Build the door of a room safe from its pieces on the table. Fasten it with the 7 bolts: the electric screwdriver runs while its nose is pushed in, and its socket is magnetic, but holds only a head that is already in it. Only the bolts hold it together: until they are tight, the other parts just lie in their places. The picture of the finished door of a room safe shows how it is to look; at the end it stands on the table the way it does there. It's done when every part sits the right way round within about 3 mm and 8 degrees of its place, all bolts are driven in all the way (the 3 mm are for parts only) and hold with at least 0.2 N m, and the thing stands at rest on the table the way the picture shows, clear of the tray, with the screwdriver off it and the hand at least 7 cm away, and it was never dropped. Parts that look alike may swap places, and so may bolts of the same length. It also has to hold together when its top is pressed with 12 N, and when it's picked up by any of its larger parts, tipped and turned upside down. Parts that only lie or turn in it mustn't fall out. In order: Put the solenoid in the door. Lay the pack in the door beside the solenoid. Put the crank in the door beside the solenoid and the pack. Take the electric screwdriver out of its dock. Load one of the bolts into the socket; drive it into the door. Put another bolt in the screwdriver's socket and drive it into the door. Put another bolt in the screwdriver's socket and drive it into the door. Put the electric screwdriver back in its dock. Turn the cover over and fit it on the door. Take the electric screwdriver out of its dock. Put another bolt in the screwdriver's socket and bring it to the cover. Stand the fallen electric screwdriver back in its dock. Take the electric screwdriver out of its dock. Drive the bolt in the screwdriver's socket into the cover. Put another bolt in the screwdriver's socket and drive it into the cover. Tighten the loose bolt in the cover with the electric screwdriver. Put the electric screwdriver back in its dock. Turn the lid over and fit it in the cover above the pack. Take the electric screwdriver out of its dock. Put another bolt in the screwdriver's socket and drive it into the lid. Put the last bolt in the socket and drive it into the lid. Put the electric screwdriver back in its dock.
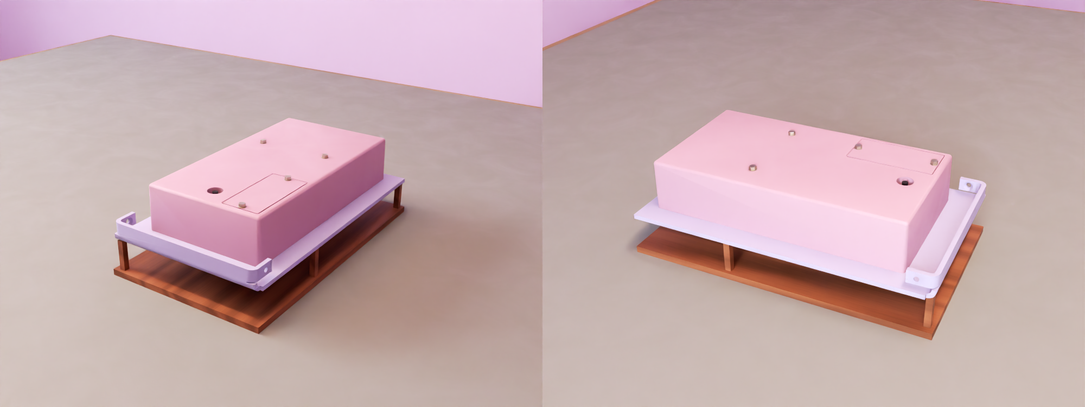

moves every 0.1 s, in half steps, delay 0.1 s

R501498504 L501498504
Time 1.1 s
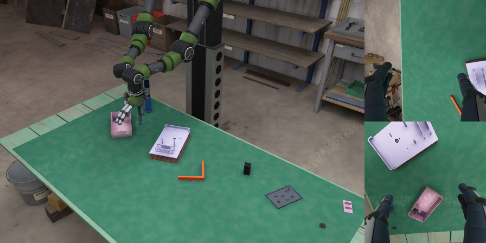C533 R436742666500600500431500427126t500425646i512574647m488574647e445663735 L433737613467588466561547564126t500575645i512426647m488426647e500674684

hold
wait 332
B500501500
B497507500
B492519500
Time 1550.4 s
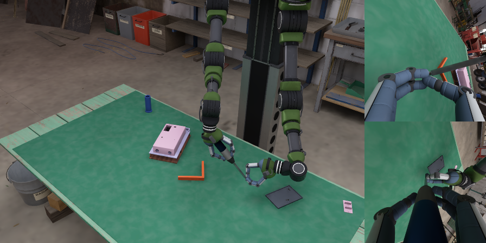C533 R547748557559578481581441509026t500478645i512521646m488521646e539677654 L569778550420560505453432556000t500503628i512497630m488497630e626709610

L499498506499500496500
L499496504494502491500
L501494504489504484500
L502494502483504479500
L502494502484504477500t500496498
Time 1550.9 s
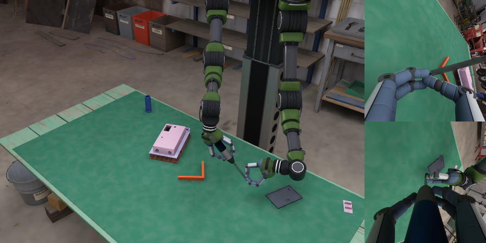C533 R547748557559578481581442509026t500478645i512521646m488521646e539677654 L569779550423564504450436559000t500503628i512497630m488497630e626711614

L502494502484504477500
L502494502487504481500
Lt500497498i500502498
hold
L501498504498500498500
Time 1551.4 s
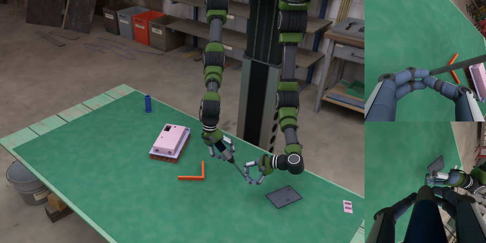C533 R547748557559578481581441509026t500478645i512521646m488521646e539677654 L570778550432573500444449565000t500503628i512497630m488497630e625714619

Lt500496498i500503498
hold
hold
Lt500497498
hold
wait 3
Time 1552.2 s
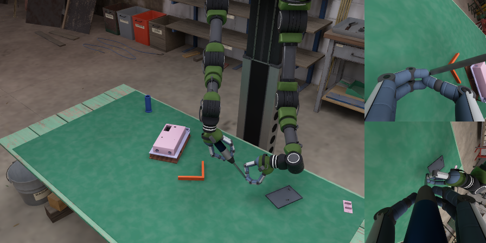C533 R547748557559578481581441509026t500478645i512521646m488521646e539677654 L570778550433574499444449565000t500503628i512497630m488497630e625714620

Rt500521491
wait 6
L500496502498498502500
L500496502496494501500
L500498502491490503500
L499498504489486504500
L499498506487484504500
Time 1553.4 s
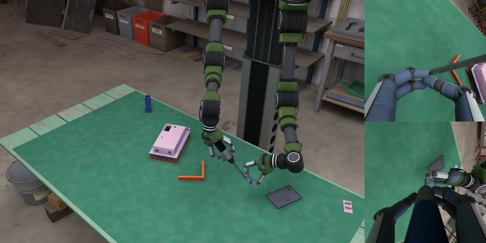C533 R547748557559578481581441509026t500478645i512521646m488521646e539677654 L570778550432573494441451564000t500503628i512497630m488497630e625715623

L499498506487482506500
L499498504485482505500
L499498504485482505500
L499498504485482505500
L499498504485480505500
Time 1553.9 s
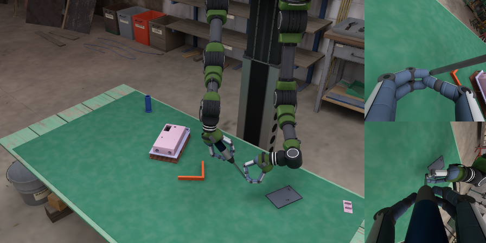C533 R547748557559578481581441509026t500478645i512521646m488521646e539677654 L569778550431570479435454561000t500503628i512497630m488497630e626718632

L497498504485480505500
L499498506485480505500
L499498506485482505500
L499498504487484504500
L499498504489488502500
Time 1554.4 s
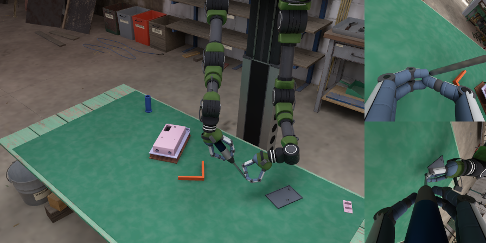C533 R547748557559578481581441509026t500478645i512521646m488521646e539677654 L569778550433565464429458557000t500503628i512497630m488497630e627720641

L499496504493492503500
hold
L500496502498498502500
hold
hold
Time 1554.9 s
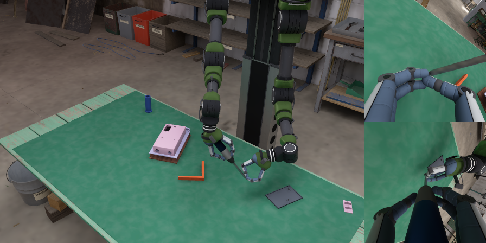C533 R547748557559578481581441509026t500478645i512521646m488521646e539677654 L569778549433563460428459556000t500503628i512497630m488497630e627721643

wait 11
L499498504498498500500
L499498504496494501500
L499498506491490503500
L499498506489486504500
L499498506487484504500
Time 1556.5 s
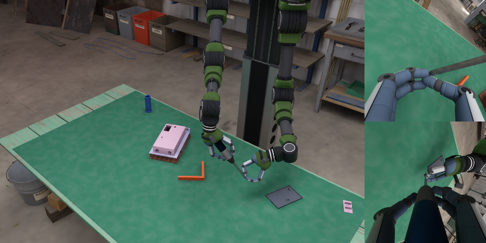C533 R547748557559578481581441509026t500478645i512521646m488521646e539677654 L569778549434561456426460554000t500503628i512497630m488497630e627721646

L497498504485482505500
L499498504485482505500t500491493i500509495m500509495
L499498504485480505500t500493495i500507496m500507496
L499498504485480505500t500500501i500501500m500501500
L499498506485480505500m500499500
